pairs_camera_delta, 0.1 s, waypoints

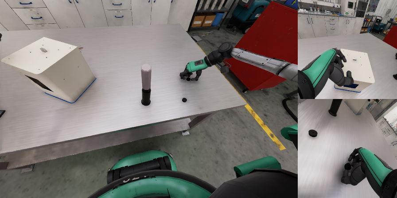R 237 -116 608, -5 53 85, -99 -14 3, 20, tips 17 23 106, 17 72 107, 6 43 74, -10 40 66, -21 39 60. L -468 -163 307, 66 34 67, 6 86 -50, 20, tips 17 -22 107, 17 -71 107, 6 -43 74, -10 -40 66, -21 -39 59. Base. Camera 440, 5 -53 -85

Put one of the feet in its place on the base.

R: position x=+0 y=+2 z=+3 rotation rx=+0.0 ry=+0.3 rz=+0.8 grip=-1 thumb thumb_x=+1 thumb_y=+0 thumb_z=+0 index index_x=+0 index_y=-1 index_z=+0 middle middle_x=+0 middle_y=+0 middle_z=+0 ring ring_x=+0 ring_y=+0 ring_z=-1 little little_x=+0 little_y=+0 little_z=+0 | L: thumb thumb_x=+0 thumb_y=+0 thumb_z=+0 index index_x=+0 index_y=+0 index_z=+0 middle middle_x=+0 middle_y=+0 middle_z=+0 ring ring_x=+0 ring_y=+0 ring_z=+0 little little_x=+0 little_y=+0 little_z=+0 | base forward=+0 left=+0 turn_left=+0.0
